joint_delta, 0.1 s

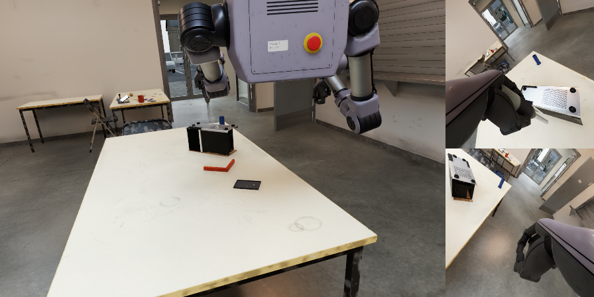R joints 8 17 123 15 -92 9, 482 -330 312, 0 0 -100, 100 0 0, 0, tips 16 41 108, 21 51 108, 5 44 69, -11 41 61, -27 38 56. L joints 51 -10 62 -15 -75 11, 731 190 372, 4 1 -100, -99 -11 -4, 24, tips 15 -21 124, 22 -62 125, 5 -58 125, -12 -43 56, -28 -40 51. Torso joints 589. Base. Camera -804 247 591, 94 -8 -33, -10 -99 -7

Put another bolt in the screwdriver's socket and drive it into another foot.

R500494500496499497500t500501500i500499500m500500499r500500500l500500500 L500502503502498498485t506459484i498522490m500515491r500500500l500500500 B513458490
